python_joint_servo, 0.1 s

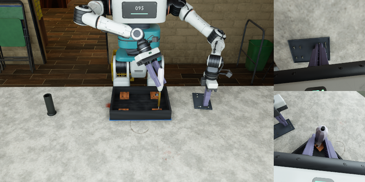R joints 97 13 -104 88 -111 46 -134, 579 97 188, 48 43 -77, 67 -75 0, 28. L joints 51 46 -53 77 63 -90 -72, 517 360 15, 0 0 -100, 100 -7 0, 2. Torso joints 354. Base. Camera 1538 -31 781, -83 1 -56, 1 100 0
right.servo_j([1.689, 0.221, -1.822, 1.538, -1.941, 0.796, -2.333])
right.gripper.move(0.028)
left.servo_j([0.882, 0.804, -0.920, 1.336, 1.098, -1.576, -1.261])
left.gripper.move(0.002)
torso.move(0.354)
base.move(0.000, 0.000, 0.000)

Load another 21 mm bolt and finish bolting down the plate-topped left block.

right.servo_j([1.688, 0.222, -1.822, 1.538, -1.940, 0.795, -2.334])
right.gripper.move(0.000)
left.gripper.move(0.000)
